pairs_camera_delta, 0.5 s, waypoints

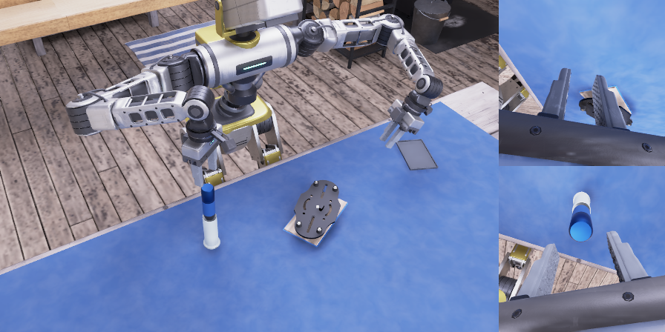R -107 18 1192, 1 74 67, -44 60 -66, 56. L 434 -79 1522, -45 74 50, 28 65 -71, 26. Base. Camera 1854, 0 -74 -68

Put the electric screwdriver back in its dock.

done
